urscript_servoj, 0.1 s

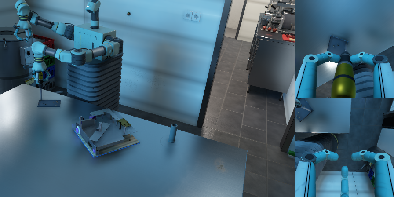R joints 121 70 -88 116 -125 147 -78, 356 -371 348, 0 0 -100, -34 -94 0, 36, tips 0 -26 133, 23 13 133, -22 13 133. L joints 88 -1 -88 79 -132 114 -46, 490 -87 149, 3 3 -100, 1 -100 -3, 28, tips 0 22 131, 19 -9 132, -21 -10 132. Torso joints 325. Base. Camera 1734 1353 1025, -80 -39 -46, -49 86 11
servoj([2.1042, 1.2173, -1.5311, 2.0243, -2.1851, 2.5733, -1.3678]) # right
rq_move(190) # right
set_thumb([0.000, -0.026, 0.133]) # right
set_index([0.023, 0.013, 0.133]) # right
set_middle([-0.022, 0.013, 0.133]) # right
servoj([1.5419, -0.0228, -1.5337, 1.3872, -2.2965, 1.9867, -0.8058]) # left
rq_move(205) # left
set_thumb([0.000, 0.022, 0.131]) # left
set_index([0.019, -0.009, 0.132]) # left
set_middle([-0.021, -0.010, 0.132]) # left
set_torso([0.325])
set_base([0.000, 0.000, 0.0000])

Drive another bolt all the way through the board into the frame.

set_index([0.023, 0.014, 0.133]) # right
servoj([1.5445, -0.0085, -1.5383, 1.3805, -2.2852, 1.9723, -0.8550]) # left
rq_move(232) # left
set_thumb([0.000, 0.004, 0.119]) # left
set_index([-0.002, 0.004, 0.114]) # left
set_middle([0.000, 0.002, 0.116]) # left
set_base([0.000, 0.000, 0.0002])
